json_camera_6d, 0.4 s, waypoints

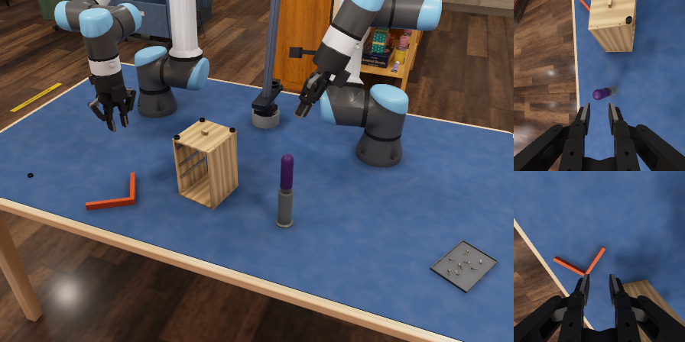R -385 -139 1259, 1 80 59, 72 -42 56, 30. L 112 -150 1071, -44 81 39, 40 -22 89, 28. Camera 845, 0 -81 -59
{"right": {"position": [-0.385, -0.139, 1.259], "rotation": [-0.696, -0.422, 0.581, 0.718, -0.418, 0.557], "gripper": 0.030}, "left": {"position": [0.112, -0.150, 1.071], "rotation": [-0.805, -0.549, 0.227, 0.399, -0.217, 0.891], "gripper": 0.028}}

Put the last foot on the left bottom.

{"right": {"position": [-0.480, -0.112, 1.287], "rotation": [-0.695, -0.426, 0.579, 0.719, -0.411, 0.561], "gripper": 0.024}, "left": {"position": [0.112, -0.150, 1.071], "rotation": [-0.805, -0.548, 0.227, 0.399, -0.218, 0.891], "gripper": 0.028}}
